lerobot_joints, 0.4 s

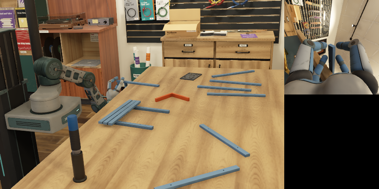R joints -112 44 110 54 16 -115 66, 192 664 766, 17 75 64, 59 -60 54, 45, tips 0 -32 157, 32 0 157, 0 32 157, -32 0 157. Torso joints 474. Base. Camera 1007 -1332 1400, -30 90 -32, 95 30 -5
{"j1.pos": -111.9, "j2.pos": 43.8, "j3.pos": 109.9, "j4.pos": 54.0, "j5.pos": 16.3, "j6.pos": -115.2, "j7.pos": 65.7, "grip.pos": 28, "thumb_x.pos": 0.0, "thumb_y.pos": -32.1, "thumb_z.pos": 157.5, "index_x.pos": 31.9, "index_y.pos": 0.0, "index_z.pos": 157.1, "middle_x.pos": 0.0, "middle_y.pos": 32.3, "middle_z.pos": 157.2, "ring_x.pos": -32.2, "ring_y.pos": 0.0, "ring_z.pos": 156.8, "t1.pos": 474.0, "forward.pos": 0.0, "left.pos": 0.0, "turn_left.pos": 0.0}

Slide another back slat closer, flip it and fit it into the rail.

{"j1.pos": -111.9, "j2.pos": 43.8, "j3.pos": 109.9, "j4.pos": 54.0, "j5.pos": 16.3, "j6.pos": -115.2, "j7.pos": 65.8, "grip.pos": 36, "thumb_x.pos": 0.0, "thumb_y.pos": -37.9, "thumb_z.pos": 157.5, "index_x.pos": 38.3, "index_y.pos": 0.0, "index_z.pos": 157.1, "middle_x.pos": 0.0, "middle_y.pos": 38.6, "middle_z.pos": 157.2, "ring_x.pos": -38.6, "ring_y.pos": 0.0, "ring_z.pos": 156.9, "t1.pos": 474.0, "forward.pos": 0.0, "left.pos": 0.0, "turn_left.pos": 0.0}
